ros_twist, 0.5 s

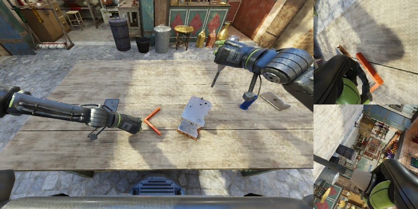R 548 -272 356, 89 -32 -32, 34 94 1, 0, tips 15 41 122, 21 47 124, 5 48 122, -12 47 122, -27 88 110. L 404 103 76, 75 -17 -64, 50 78 37, 0, tips 18 -40 106, 19 -52 108, 6 -45 63, -11 -43 56, -22 -41 51. Base. Head 0 50. Camera 99 -1 580, 64 0 -77, 0 -100 0

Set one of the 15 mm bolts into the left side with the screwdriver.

right_twist: {linear: {x: 0.000, y: 0.000, z: 0.000}, angular: {x: 0.00, y: 0.00, z: 0.00}}
right_gripper: {position: 0.000}
right_thumb: {thumb_x: 0.000, thumb_y: 0.000, thumb_z: 0.000}
right_index: {index_x: 0.000, index_y: 0.000, index_z: 0.000}
right_middle: {middle_x: 0.000, middle_y: 0.000, middle_z: 0.000}
right_ring: {ring_x: 0.000, ring_y: 0.000, ring_z: 0.000}
right_little: {little_x: 0.000, little_y: 0.000, little_z: 0.000}
left_twist: {linear: {x: -0.018, y: 0.028, z: 0.012}, angular: {x: 0.10, y: -0.23, z: -0.28}}
left_gripper: {position: 0.000}
left_thumb: {thumb_x: 0.000, thumb_y: 0.000, thumb_z: 0.000}
left_index: {index_x: 0.000, index_y: 0.000, index_z: 0.000}
left_middle: {middle_x: 0.000, middle_y: 0.000, middle_z: 0.000}
left_ring: {ring_x: 0.000, ring_y: 0.000, ring_z: 0.000}
left_little: {little_x: 0.000, little_y: 0.000, little_z: 0.000}
cmd_vel: {linear: {x: 0.000, y: 0.000}, angular: {z: 0.000}}
head: {pan: 0.00, tilt: 0.00}
